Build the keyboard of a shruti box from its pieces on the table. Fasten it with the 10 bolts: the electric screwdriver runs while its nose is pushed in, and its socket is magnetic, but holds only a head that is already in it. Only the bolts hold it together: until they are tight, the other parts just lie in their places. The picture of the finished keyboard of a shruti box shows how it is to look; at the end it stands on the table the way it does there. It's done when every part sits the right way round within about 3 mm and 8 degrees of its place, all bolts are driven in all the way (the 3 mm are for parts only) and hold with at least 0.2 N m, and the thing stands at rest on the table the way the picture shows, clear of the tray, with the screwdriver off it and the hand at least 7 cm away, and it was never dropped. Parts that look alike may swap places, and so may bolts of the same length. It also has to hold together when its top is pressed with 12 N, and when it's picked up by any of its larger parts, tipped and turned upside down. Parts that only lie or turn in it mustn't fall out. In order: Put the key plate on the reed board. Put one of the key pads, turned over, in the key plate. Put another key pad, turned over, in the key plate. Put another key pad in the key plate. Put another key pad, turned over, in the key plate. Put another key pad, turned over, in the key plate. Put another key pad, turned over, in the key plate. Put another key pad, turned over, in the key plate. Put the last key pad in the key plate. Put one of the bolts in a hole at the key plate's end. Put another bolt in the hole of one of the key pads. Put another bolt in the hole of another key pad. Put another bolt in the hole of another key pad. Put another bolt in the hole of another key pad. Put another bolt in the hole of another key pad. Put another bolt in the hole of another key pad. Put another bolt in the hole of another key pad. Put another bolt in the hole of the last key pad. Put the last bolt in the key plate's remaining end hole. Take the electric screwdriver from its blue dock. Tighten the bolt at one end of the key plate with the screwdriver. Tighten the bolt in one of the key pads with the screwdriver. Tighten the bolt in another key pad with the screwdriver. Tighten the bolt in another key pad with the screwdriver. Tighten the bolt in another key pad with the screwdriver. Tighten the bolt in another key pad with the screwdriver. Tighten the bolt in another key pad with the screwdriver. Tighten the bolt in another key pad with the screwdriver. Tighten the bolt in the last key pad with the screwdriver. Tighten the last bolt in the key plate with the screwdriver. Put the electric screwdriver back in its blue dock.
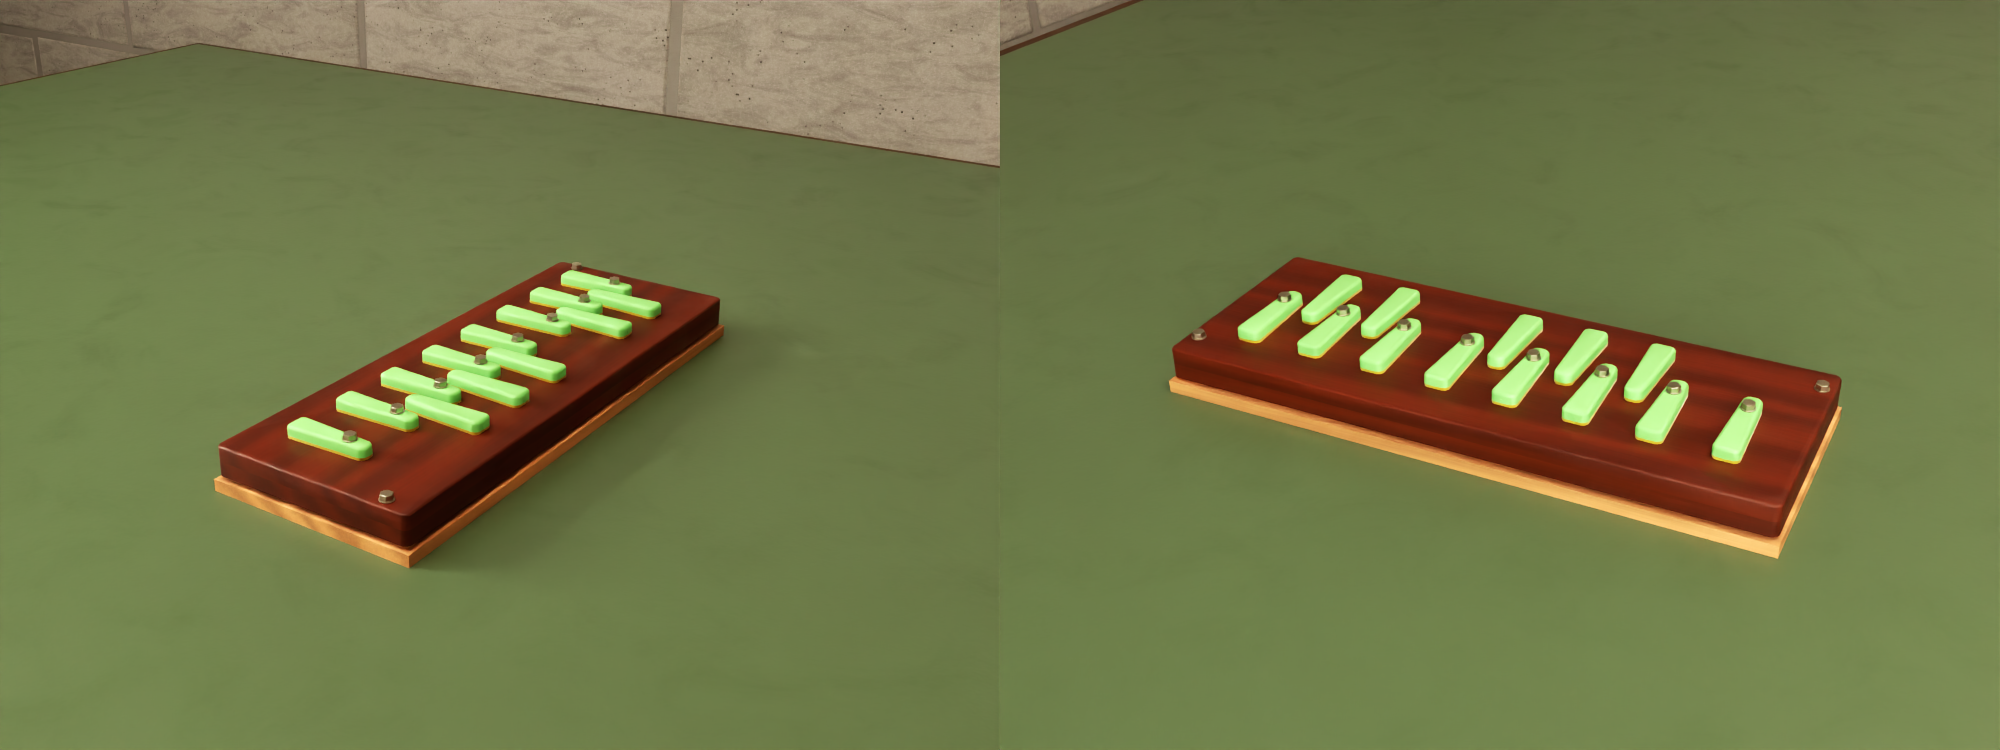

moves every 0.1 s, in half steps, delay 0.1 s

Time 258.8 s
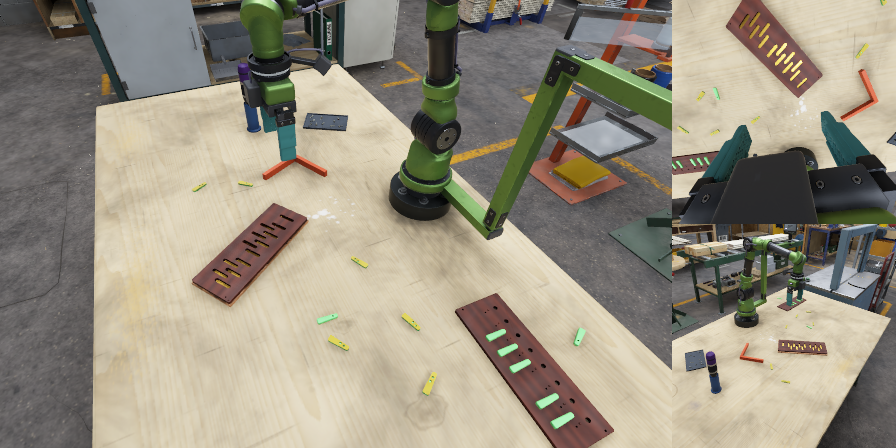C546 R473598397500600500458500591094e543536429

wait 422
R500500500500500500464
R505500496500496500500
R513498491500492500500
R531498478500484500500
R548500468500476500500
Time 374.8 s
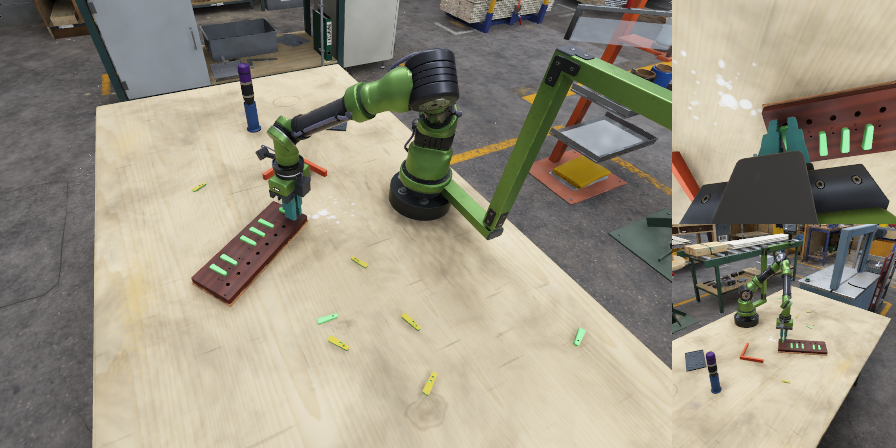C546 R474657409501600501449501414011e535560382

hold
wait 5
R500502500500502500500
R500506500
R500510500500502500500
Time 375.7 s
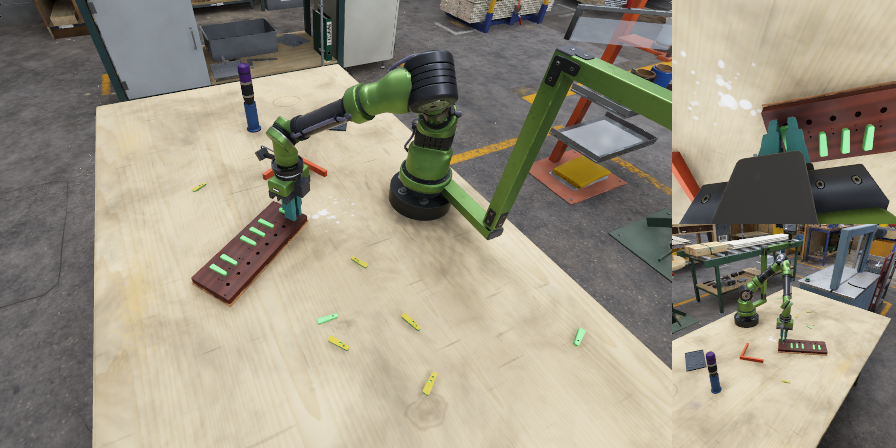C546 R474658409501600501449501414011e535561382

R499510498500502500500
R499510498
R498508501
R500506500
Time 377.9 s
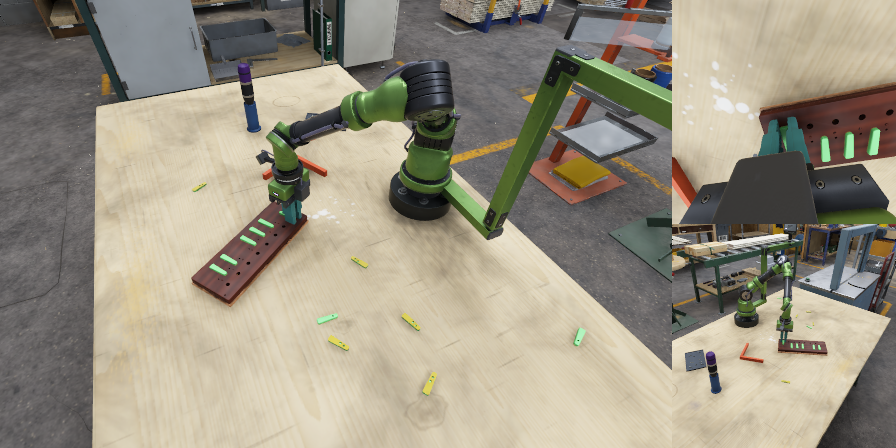C546 R474660409501600501448501415011e534563380

hold
hold
hold
hold
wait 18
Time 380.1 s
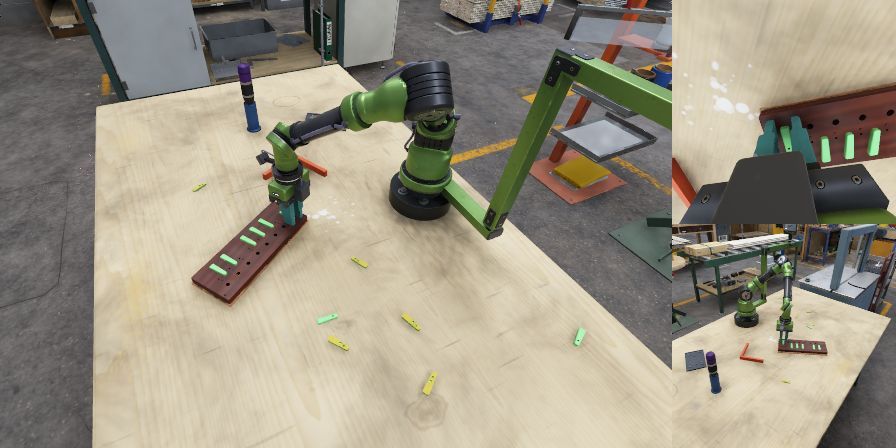C546 R474661409501600501448501415020e534563380

hold
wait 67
R500498500
R500496500e505506494
R500490500500498500500
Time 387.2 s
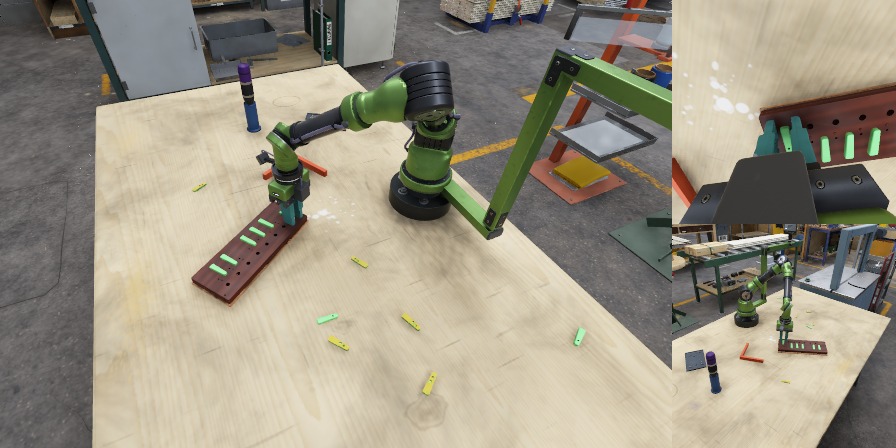C546 R474660409501600501448501415020e534563380

R502484499500496500508e513502493
R505476496500484500500
R510470493500470500500
R516468488500456500500
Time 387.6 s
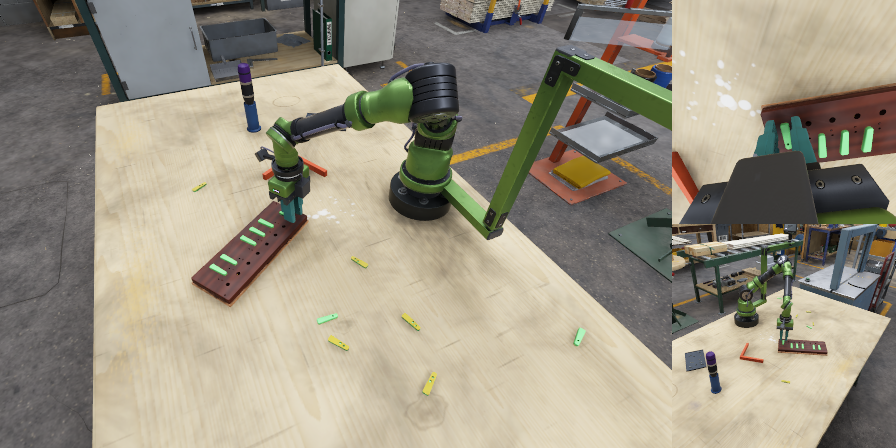C546 R474656408501600501455501411021e537561380

R522470482500444500500
R526476478500436500500
R530482476500434500500
R531488475499434498500e525450558
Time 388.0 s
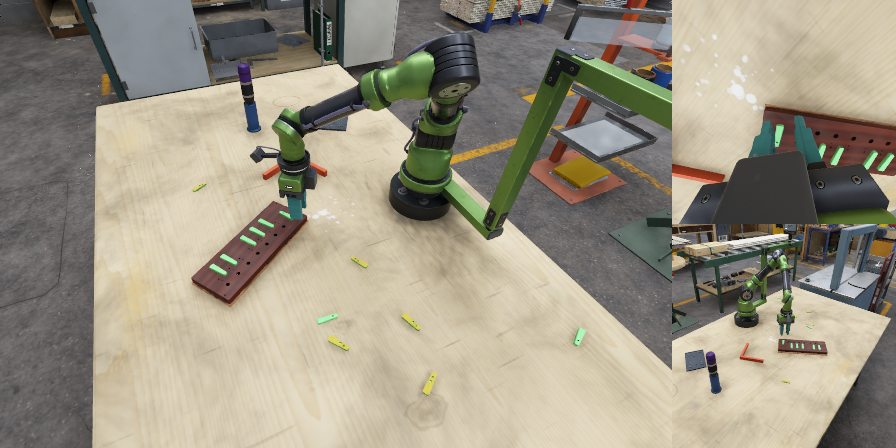C546 R479650404500600501496501400028e545552387

R532492472499434498500e514442581
R533494471500434500500e508448586
R536496471500434500500e504458581
R536498471500434500500e500468572
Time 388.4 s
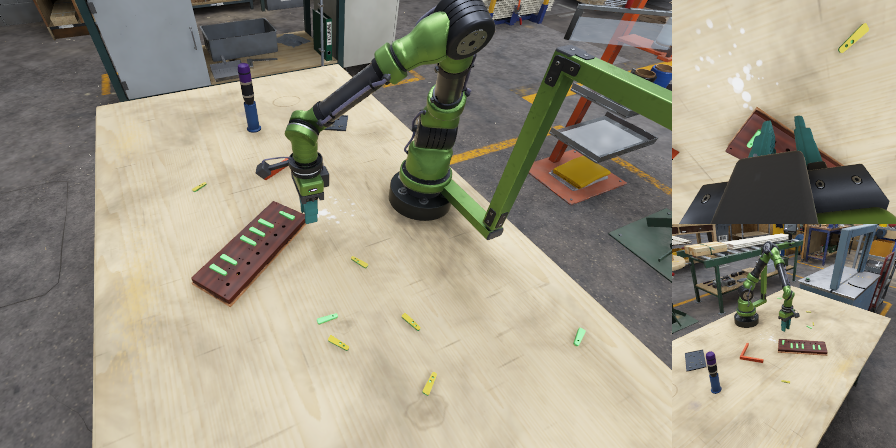C546 R486649398500600501543501410028e547542404

R536498471500436500500e497476561
R538500470499436498500e498484548
R538500470499436498500
R538504470500434500500
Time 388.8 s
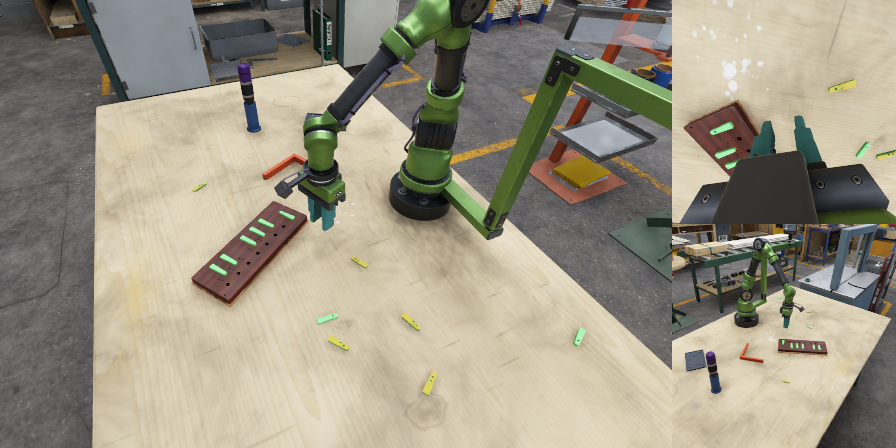C546 R494649392500600500580500441028e547538415

R539506472500434500500
R540508473499436498500
R539510472499436498500
R539512472500434500500
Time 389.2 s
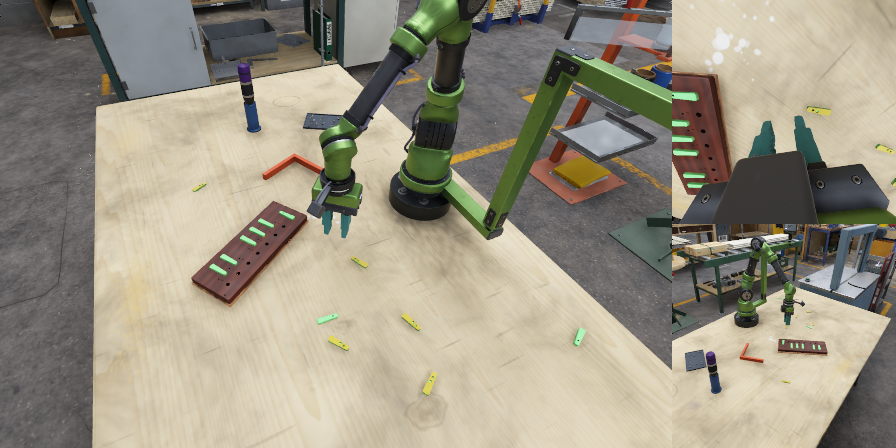C546 R501650387500600500598500479028e549537416

R538514475500434500500
R537514476499434498500
R535516477499434498500
R534520478500434500500
